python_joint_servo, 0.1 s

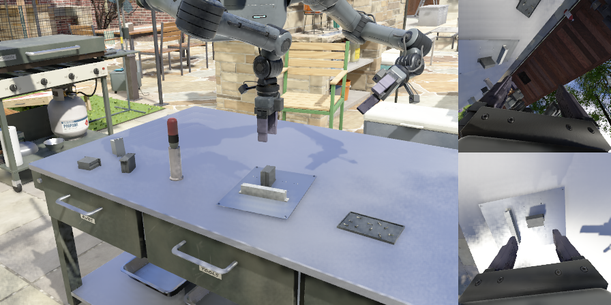R joints 81 -12 -113 115 -75 -17 162, 189 62 176, 1 0 -100, -81 58 -1, 71. L joints -53 43 44 119 -65 34 -31, 270 348 283, 44 -83 -36, 68 4 73, 91. Torso joints 523. Base. Camera 1411 -264 601, -92 15 -36, 18 98 -3
right.servo_j([1.412, -0.209, -1.970, 2.003, -1.306, -0.296, 2.831])
right.gripper.move(0.071)
left.servo_j([-0.923, 0.747, 0.769, 2.077, -1.136, 0.592, -0.542])
left.gripper.move(0.091)
torso.move(0.523)
base.move(0.000, 0.000, 0.000)

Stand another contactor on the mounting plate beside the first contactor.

right.servo_j([1.389, -0.208, -1.991, 1.978, -1.294, -0.315, 2.808])
left.servo_j([-0.897, 0.738, 0.741, 2.049, -1.154, 0.580, -0.575])
torso.move(0.541)
